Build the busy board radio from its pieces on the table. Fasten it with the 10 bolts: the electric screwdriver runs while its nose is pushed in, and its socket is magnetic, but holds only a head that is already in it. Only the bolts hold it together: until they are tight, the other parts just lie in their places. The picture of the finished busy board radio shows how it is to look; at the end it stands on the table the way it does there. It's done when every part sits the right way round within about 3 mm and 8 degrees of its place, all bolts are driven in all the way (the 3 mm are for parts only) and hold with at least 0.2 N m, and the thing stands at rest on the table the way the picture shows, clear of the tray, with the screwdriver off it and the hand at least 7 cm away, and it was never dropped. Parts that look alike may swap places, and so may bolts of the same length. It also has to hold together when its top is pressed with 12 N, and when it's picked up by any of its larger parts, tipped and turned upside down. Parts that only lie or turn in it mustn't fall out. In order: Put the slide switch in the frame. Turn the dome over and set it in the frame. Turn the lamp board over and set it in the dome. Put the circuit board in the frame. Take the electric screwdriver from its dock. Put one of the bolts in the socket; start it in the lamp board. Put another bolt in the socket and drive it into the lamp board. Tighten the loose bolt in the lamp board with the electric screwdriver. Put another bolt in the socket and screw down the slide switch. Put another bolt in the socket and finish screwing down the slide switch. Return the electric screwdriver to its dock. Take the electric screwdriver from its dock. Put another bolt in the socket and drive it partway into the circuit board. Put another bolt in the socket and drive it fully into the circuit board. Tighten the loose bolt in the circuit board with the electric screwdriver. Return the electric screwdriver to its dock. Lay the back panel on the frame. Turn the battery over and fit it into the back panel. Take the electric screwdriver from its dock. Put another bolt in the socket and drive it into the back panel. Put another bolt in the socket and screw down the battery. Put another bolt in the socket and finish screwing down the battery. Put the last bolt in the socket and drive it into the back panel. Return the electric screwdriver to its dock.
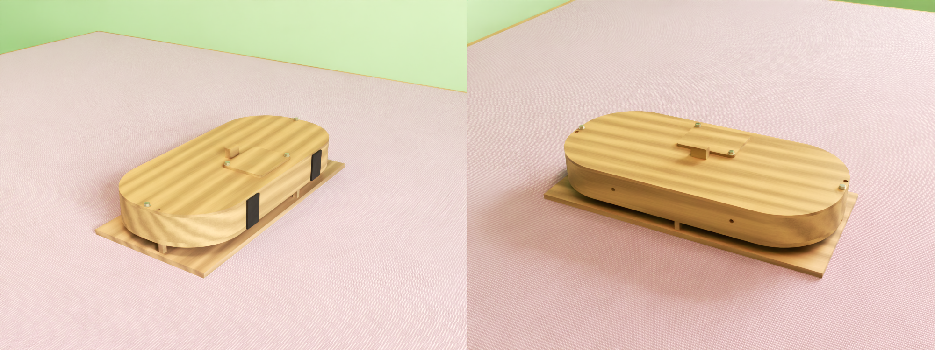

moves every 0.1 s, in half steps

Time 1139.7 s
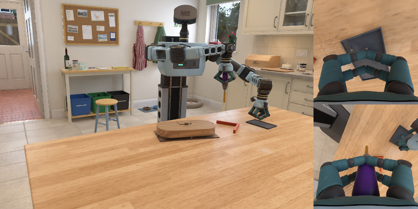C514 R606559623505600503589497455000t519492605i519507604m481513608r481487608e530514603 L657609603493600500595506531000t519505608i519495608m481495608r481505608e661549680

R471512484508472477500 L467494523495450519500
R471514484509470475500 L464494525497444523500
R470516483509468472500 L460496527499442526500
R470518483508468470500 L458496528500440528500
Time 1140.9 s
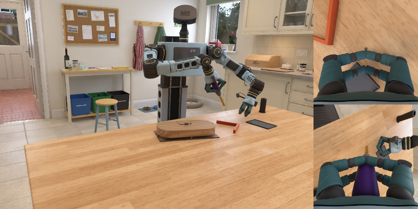C514 R593568613548584525586449504000t519492605i519507604m481513608r481487608e492534595 L636608617457588479514529595000t519504608i519495608m481495608r481505608e663549705

R477518488497476470500 L446500530515448535500
R483520491497482474500 L446500530516450537500
R488520495497484479500 L449500528518452536500
R496520500497488483500 L454500528518456536500
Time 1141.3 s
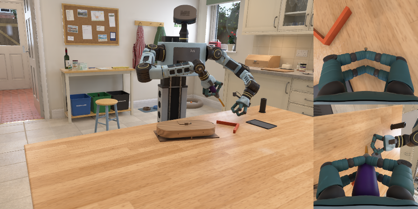C514 R590572611558576530575436515000t519492605i519507604m481513608r481487608e483540597 L627608622447580472479519596000t519504608i519495608m481495608r481505608e663548712

R499518503498492488500 L459498525516462532500e500488528
R504516507 L463498523514468529500
R504512507500498496500 L469498518513474523500
R504508507 L474500515510482517500
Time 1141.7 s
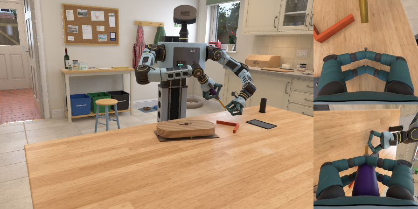C514 R591575612561572532571432518000t519492605i519507604m481513608r481487608e482543599 L621608625440573467457505590000t519504608i519495608m481495608r481505608e663546716

R503504505 L483500510507488512500
L490500506
R499500503
hold
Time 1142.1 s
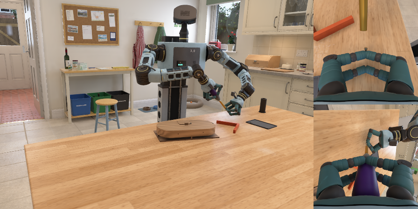C514 R592576612561572532571432518000t519492605i519507604m481513608r481487608e483543599 L618608626438571466452500587000t519504608i519495608m481495608r481505608e662546717

hold
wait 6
R499500503
R504504507
R509512511
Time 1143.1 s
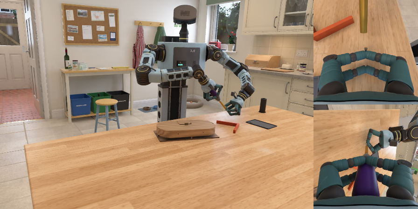C514 R593577613561572532571432518000t519492605i519507604m481513608r481487608e483544599 L618608626438571466452500588000t519504608i519495608m481495608r481505608e662546717

R513518515
R516520516
R513516515
R509510511m500485488
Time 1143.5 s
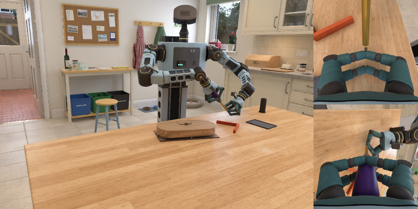C514 R595580615561572533571432518000t519492605i519507604m481513608r481487608e486545600 L618608626438571466452500588000t519504608i519495608m481495608r481505608e662546717

R501506506
R499502503
R499500503
R499498503484482493500
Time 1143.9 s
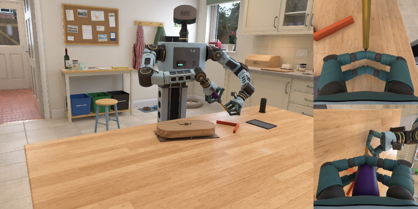C514 R596581616561572532570432519000t519492605i519507604m481513608r481487608e486546600 L618608626438571466452500588000t519504608i519495608m481495608r481505608e662546717

R499498503461456480500
R498498501444436470500
R498498501437430466500
R498498501452446472500
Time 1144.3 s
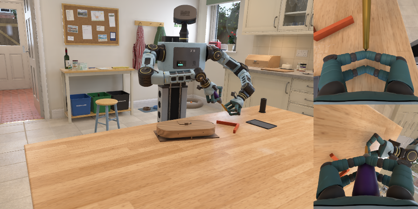C514 R596581615562572532545435561000t519492605i519507604m481513608r481487608e486546600 L618608626438571466452500588000t519504608i519495608m481495608r481505608e662546717

R497498502472470483500
R497500502506508503500
R497500502543548524500
R499498503572580538500e507502501
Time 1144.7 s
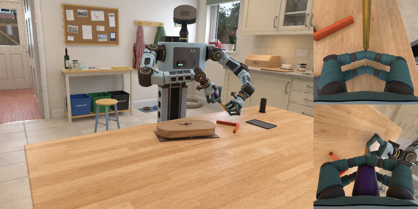C514 R596582615562572532552432552000t519492605i519507604m481513608r481487608e486546600 L618608627438571466452500588000t519504608i519495608m481495608r481505608e662546717

R499498503586596546500
R499496503586600548500
R499496503586598548500 Li500514488
R499496503569578537500 Li500513489m500512490r500488490
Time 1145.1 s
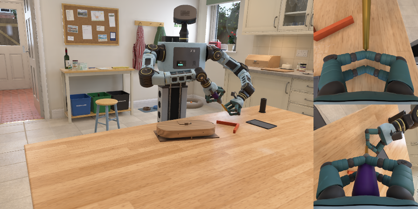C514 R596581616560573533579440487000t519492605i519507604m481513608r481487608e487547600 L618608626438571466452500588000t519504608i519496608m481495608r481505608e662546717

R498496501541546520500 Lm500513489r500487489
R497496499502500499500 Li500513488
R497498499466460480500
R497498499444436470500e499490494
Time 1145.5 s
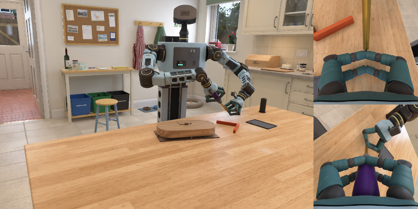C514 R597581616560572534580446472000t519492605i519507604m481513608r481487608e488547600 L618608626438571466452500588000t519504608i519496608m481495608r481505608e662546717

R497500499437430466500
R498498501450446473500
R497498502471468484500
hold
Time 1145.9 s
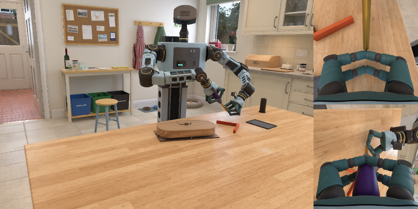C514 R597582616561572532571432518000t519493605i519507604m481513608r481487608e487546600 L618608626438571466452500588000t519504608i519496608m481495608r481505608e662546717

R494496501
hold
hold
L499498503
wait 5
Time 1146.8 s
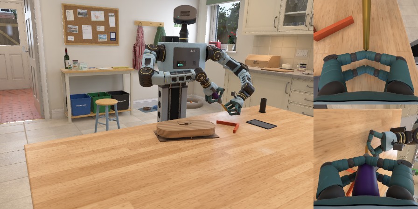C514 R596582616561572532571432519000t519493605i519507604m481513608r481487608e487546600 L618608627438571466452500588000t519504608i519496608m481495608r481505608e662546717

hold
R498498501
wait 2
R498498501
hold
L497500502
Lt500495495i500509491m500509492r500491492
Lt500503499i500500497m500500498r500500498
Lt500508501i500492500m500493501r500507501
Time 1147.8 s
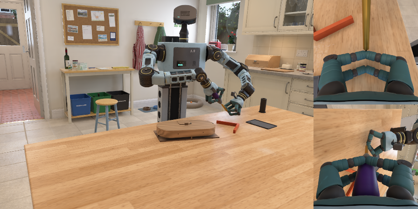C514 R597582616561572533571432519000t519493605i519507604m481513608r481487608e487546600 L618608627438571466452500588000t519504607i519496608m481495608r481506608e662546717

L498498501t500509502i500491501m500492501r500508501
Li500491502
Li500496501
hold
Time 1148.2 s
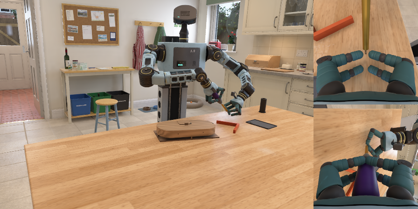C514 R597582616561572532571432519000t519493605i519507604m481513608r481487608e487546600 L618608627438571466452500588010t519513609i519487609m481487609r481513609e662546717

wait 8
R497496502
R494494501
R490490499
R486484496
R484480493
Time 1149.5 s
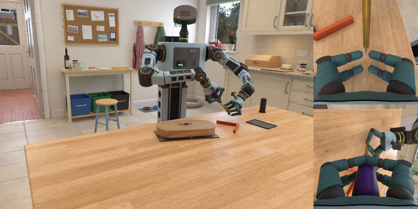C514 R596581616561572532571432519000t519493605i519507604m481513608r481487608e486546600 L619608627438571466452500588010t519513609i519487609m481487609r481513609e662546717

R483480491
R484484493
R488488495
R492492498
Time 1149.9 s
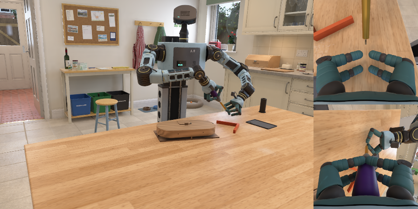C514 R593578614561572532571432519000t519493605i519507604m481513608r481487608e484545599 L618608627438571466452500588010t519513609i519487609m481487609r481513609e662546717

hold
hold
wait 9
R496492500501502502500 L501494502
R489482497500504504500 L505488504499502498500t500499500i500501500m500501500r500499500
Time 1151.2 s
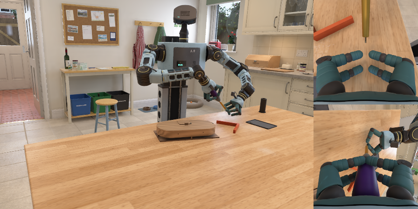C514 R593578614561573532571432519000t519493605i519507604m481513608r481487608e484544599 L619608627438571466452500588010t519513609i519487609m481487609r481513609e662546717

R480462488499506510500 L517472506501508493500t500499499i500502499m500502499r500498499
R469440478498508517500 L529452507499516487500t500497498i500505497m500505497r500495497
R457416469499512523500 L547430501501528477500t500499500i500500501m500501500r500499500
R448394460498516529500e495424475 L560412496502542467500t500500501i500499501
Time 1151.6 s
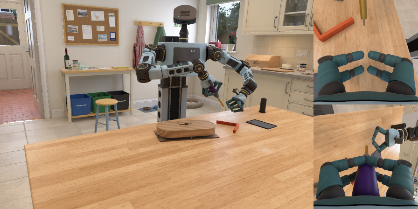C514 R589569611556578529577439515000t519493605i519507604m481513608r481487608e483539597 L623601627440575471459503591005t519511608i519490607m481490607r481510607e665540717

R436394451498520533500 L569396489505556460500
R426408443497520536500 L575384483508564457500
R415434435497522536500 L571386483509564458500
R407458424495522535500 L560396485509560463500
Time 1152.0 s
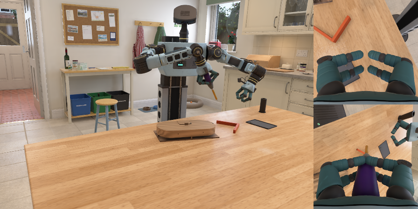C514 R579555603545586523588453507000t519493605i519507604m481513608r481487608e480526594 L635586626451587489488506599008t519512609i519488609m481489609r481512609e668538706

R400478416495522535500 L544420489509550472500
R394492413492522534500e462464505 L530442492508536482500e501500437
R391498412492524534500 L517466497505522488500
R387500410490524535500
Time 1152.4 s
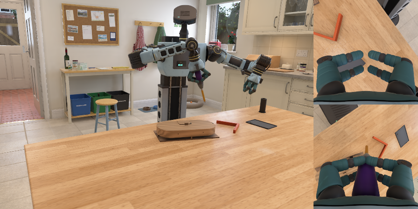C514 R559552586527595514596473495000t519493605i519507604m481513608r481487608e473520595 L643572624465593505518501598008t519512609i519488609m481488609r481512609e668538695

R388504411489524534500
R392514414488524532500
R400532421487524530500
R410550426487524530500e479498507
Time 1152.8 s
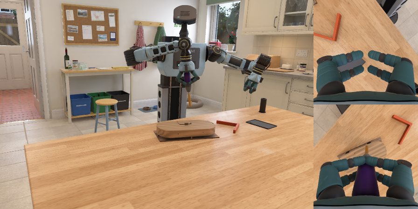C514 R541554571510599505598491482000t519493605i519507604m481513608r481487608e467518597 L644572624466594506519501598008t519512609i519488609m481488609r481512609e669538695

R426556443489520525500 Le499500494
R444554458490516519500
R464540477493510513500
R481530490t500505497 L499500503
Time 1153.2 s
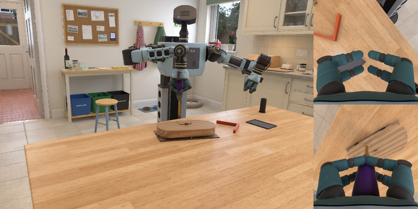C514 R530564562499600500596501472000t519493604i519507604m481513608r481487608e465518598 L644572624466594506519501598008t519512609i519488609m481488609r481512609e669538695

R492514498
hold
hold
hold
hold
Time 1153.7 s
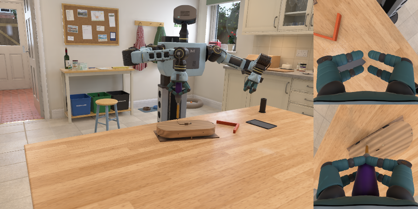C514 R529566562497600499596503472000t519493605i519507604m481513608r481487608e464519598 L644572624466594506519501598008t519512609i519488609m481488609r481512609e668538694

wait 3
R498498505
R499500510
R501502513
R502504515
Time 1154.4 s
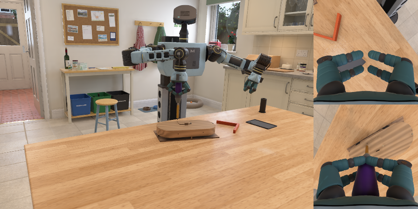C514 R529566562497600499596503472000t519493605i519507604m481513608r481487608e464519598 L644572624466594506519501598008t519512609i519488609m481488609r481512609e668538694

R502506512
R500506509
R501506506
R500504504
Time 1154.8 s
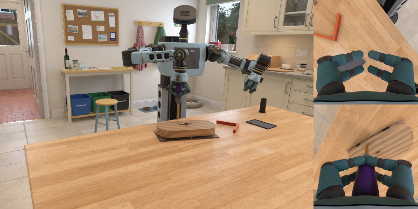C514 R530567564497600499596503472000t519493605i519507604m481513608r481487608e464519598 L644572624466594506519501598008t519512609i519488609m481488609r481512609e668538694

R499504503
hold
R498500501
hold
